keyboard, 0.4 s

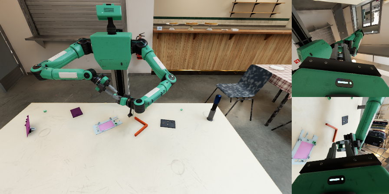R -219 512 794, 77 60 -22, 62 -79 5, 28. L -204 527 774, -82 4 57, -52 -45 -72, 16. Base. Camera 1510, 1 56 83, 100 -1 0

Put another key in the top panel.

R> f1 x28 L> x16
